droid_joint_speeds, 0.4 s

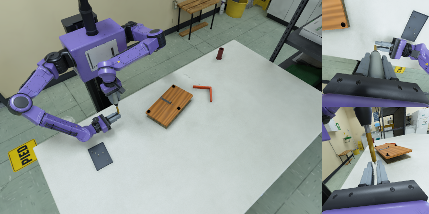R joints 90 62 46 108 39 -61 52, 400 -109 104, 0 100 -3, 100 0 0, 13. L joints 109 3 88 89 -37 -108 -61, 401 -100 248, 1 0 -100, -2 -100 0, 32. Torso joints 701. Base. Camera 1097 -345 1088, -47 38 -79, 63 78 0

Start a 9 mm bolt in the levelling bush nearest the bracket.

[0.00, 0.00, 0.00, 0.00, 0.00, 0.00, 0.00, 0.89, 0.00, 0.00, 0.00, 0.01, 0.00, 0.00, 0.00, 1.00, 0.000, 0.000, 0.000, 0.000]
